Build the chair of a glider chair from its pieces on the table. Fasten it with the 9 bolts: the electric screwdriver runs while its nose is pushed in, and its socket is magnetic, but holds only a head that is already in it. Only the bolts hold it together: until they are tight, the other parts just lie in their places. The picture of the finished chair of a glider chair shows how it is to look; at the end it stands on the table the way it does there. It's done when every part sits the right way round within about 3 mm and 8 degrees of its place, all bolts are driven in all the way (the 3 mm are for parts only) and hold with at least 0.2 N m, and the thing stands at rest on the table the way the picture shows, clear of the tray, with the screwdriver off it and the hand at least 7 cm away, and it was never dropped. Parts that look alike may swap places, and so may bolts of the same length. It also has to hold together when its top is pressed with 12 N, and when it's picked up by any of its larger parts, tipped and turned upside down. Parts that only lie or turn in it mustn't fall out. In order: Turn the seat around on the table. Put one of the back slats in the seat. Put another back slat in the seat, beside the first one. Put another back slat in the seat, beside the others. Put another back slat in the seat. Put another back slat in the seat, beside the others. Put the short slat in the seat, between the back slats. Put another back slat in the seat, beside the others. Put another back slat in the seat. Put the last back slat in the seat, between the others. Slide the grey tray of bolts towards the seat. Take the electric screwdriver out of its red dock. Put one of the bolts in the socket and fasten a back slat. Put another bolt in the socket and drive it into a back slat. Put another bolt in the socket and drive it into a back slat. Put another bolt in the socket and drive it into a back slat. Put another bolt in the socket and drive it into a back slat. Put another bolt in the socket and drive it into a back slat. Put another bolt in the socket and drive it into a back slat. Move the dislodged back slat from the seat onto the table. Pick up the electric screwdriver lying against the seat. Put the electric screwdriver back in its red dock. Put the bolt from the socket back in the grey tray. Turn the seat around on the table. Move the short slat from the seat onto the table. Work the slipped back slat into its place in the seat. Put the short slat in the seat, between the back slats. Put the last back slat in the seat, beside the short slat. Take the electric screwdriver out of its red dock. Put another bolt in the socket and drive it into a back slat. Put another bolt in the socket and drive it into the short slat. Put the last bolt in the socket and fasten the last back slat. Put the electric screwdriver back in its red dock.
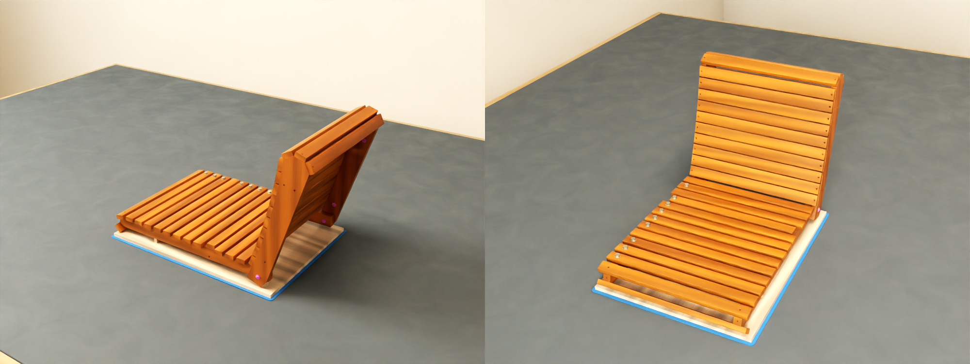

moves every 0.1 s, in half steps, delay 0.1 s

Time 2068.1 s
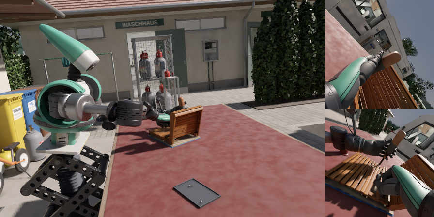C513 R497603555509596526583479552000t535565602i520542563m505541564r490538559l478538554e468548444 L523584568525487404403502474000t565404580i523420604m505416611r487421606l468431591e403599612

Lt499501500i499500500
hold
Lt505504501i500500501
Lt503502500
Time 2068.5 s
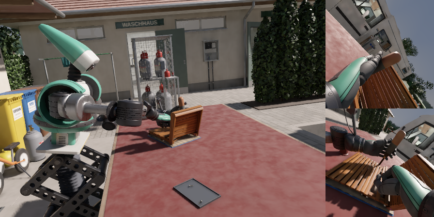C513 R497603555509596526583479552000t535565602i520542563m505541564r490538559l478538554e468548444 L523584568525487404403502474000t562403580i523420604m505416611r487421606l468431591e403599612

hold
hold
hold
hold
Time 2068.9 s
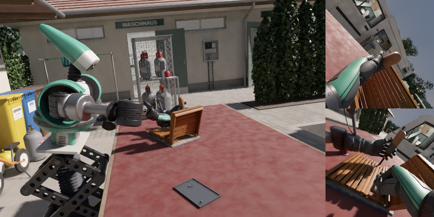C513 R497603555509596526583479552000t535565602i520542563m505541564r490538559l478538554e468548444 L523584568525487404403502474000t564405580i523419605m505416611r487421606l468431591e403599612

hold
Li500500499
hold
Lt500499500
